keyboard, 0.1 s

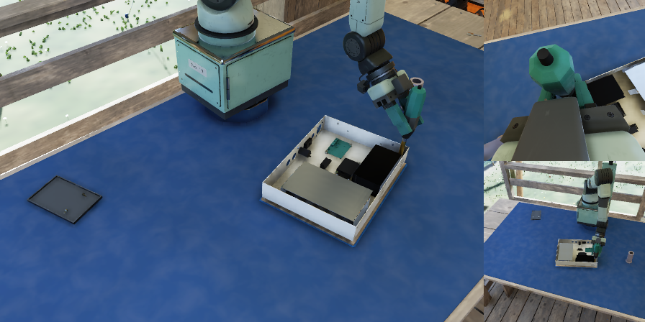R 394 691 879, 50 66 -56, -75 -1 -67, 38. Camera 830, 0 68 74, 100 0 0

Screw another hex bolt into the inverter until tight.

> a1 f1 x38
